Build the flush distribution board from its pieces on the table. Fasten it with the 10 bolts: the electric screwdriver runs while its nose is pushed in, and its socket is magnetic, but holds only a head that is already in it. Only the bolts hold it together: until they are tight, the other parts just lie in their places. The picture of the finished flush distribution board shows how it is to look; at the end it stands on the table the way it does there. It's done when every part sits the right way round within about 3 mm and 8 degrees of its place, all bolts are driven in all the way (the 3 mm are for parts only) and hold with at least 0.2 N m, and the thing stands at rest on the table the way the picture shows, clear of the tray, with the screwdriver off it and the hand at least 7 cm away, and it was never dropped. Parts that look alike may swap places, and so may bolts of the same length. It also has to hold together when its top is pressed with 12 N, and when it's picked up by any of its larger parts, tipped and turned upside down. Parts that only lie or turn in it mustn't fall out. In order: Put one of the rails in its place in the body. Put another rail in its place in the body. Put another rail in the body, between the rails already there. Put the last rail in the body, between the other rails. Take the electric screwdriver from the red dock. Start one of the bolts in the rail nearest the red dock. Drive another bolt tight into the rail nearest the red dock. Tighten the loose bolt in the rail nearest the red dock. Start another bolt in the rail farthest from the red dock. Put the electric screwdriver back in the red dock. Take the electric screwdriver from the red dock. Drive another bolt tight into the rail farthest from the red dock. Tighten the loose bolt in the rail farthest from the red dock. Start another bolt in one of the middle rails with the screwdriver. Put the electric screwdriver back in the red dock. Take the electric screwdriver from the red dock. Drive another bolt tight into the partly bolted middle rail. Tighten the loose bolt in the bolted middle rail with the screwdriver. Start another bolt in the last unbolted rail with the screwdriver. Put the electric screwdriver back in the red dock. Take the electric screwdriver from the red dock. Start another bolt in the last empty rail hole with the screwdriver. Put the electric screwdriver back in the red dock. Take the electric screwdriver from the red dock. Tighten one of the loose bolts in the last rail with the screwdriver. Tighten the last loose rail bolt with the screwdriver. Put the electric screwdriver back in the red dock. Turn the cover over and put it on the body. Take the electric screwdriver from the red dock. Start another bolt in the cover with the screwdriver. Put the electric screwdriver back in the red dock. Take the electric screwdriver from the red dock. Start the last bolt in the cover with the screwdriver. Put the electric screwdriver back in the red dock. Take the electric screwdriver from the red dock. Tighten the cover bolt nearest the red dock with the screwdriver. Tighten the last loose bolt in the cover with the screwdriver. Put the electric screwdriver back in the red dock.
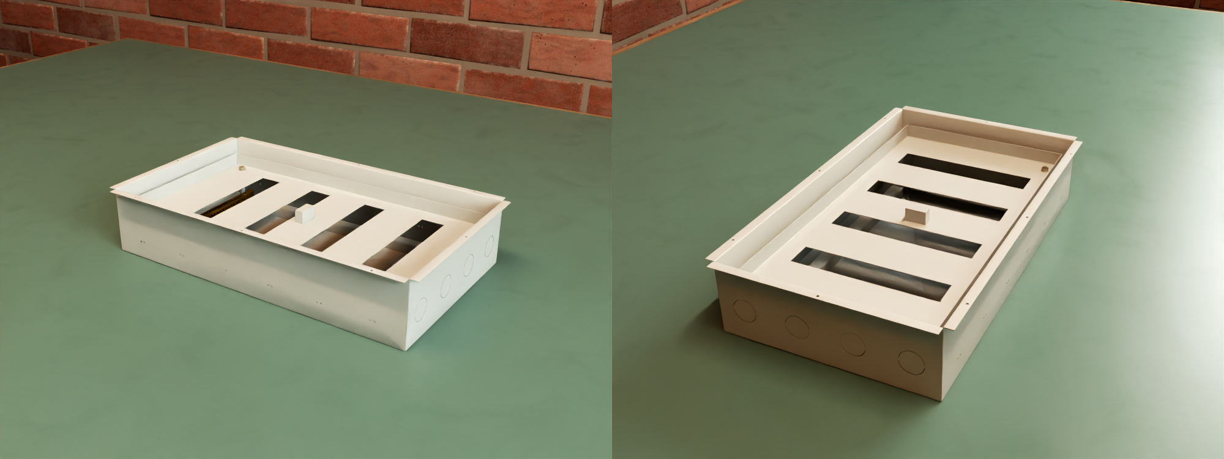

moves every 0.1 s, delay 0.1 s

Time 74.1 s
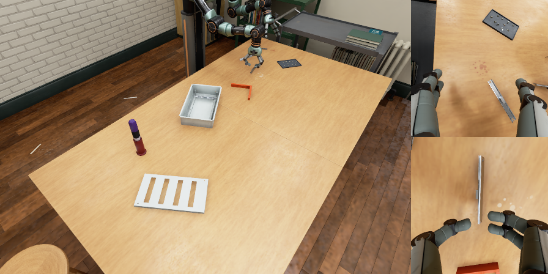C546 R579707615501600500591500459026t500478629i512521631m488521631e516656663 L627695711526579444423482439126t500575645i512426647m488426647e560677796

R504499504499504499500
hold
hold
hold
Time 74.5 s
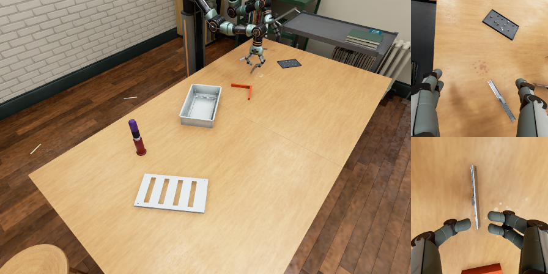C546 R581707616501600499589499454026t500478629i512521631m488521631e518656665 L627695711526579444423482439126t500575645i512426647m488426647e560677796

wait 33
R499500501
R499506500
R499514500
R499518499
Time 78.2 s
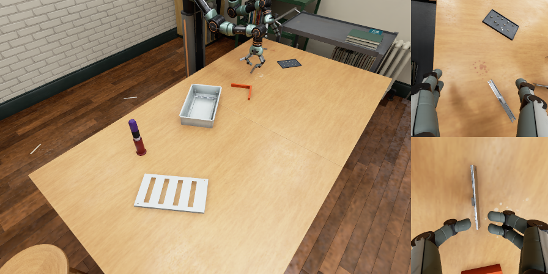C546 R581709616501600499589499454026t500478629i512521631m488521631e517656665 L627695711526579444423482439126t500575645i512426647m488426647e560677796

R499519499
R501514499500499500500
R504507499
R506502498
